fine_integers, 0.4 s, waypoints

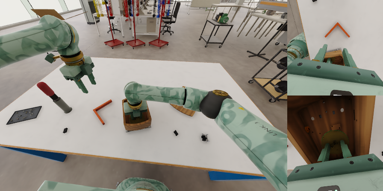R 448 73 809, 0 -1 -100, 29 -96 1, 34. L 478 289 1002, 0 0 -100, 99 -16 0, 50. Base. Head 6 48. Camera 175 8 1299, 67 6 -74, 10 -100 0
44803,7349,80949,30998,4517,-39,3429,47782,28874,100185,-23923,-20285,-16,5018,0,0,0,960,8329

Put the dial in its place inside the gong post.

44786,7349,83498,30967,4502,-40,3431,47800,28864,100178,-23923,-20285,-18,5018,3,21,5,960,8329
